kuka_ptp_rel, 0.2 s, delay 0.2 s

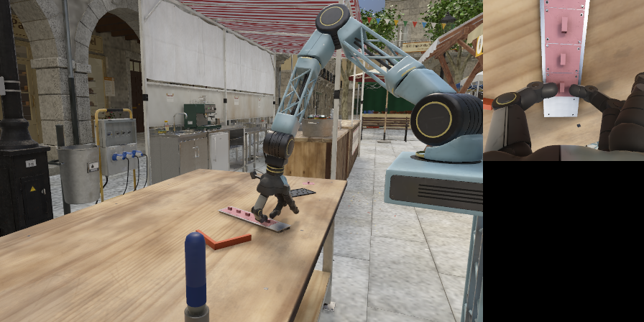R joints 30 48 40 131 -96 34 -164, 573 19 785, 17 -9 -98, -26 -96 4, 18, tips 0 -22 158, 30 125 157, 0 20 160, -30 122 160. Torso joints 505. Base. Camera 82 1012 1177, 51 -84 -16, -86 -52 0

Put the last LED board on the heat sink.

PTP_REL {A1 2.15, A2 -2.57, A3 0.85, A4 -0.23, A5 5.66, A6 0.18, A7 -0.43}
GRIP(18.6)
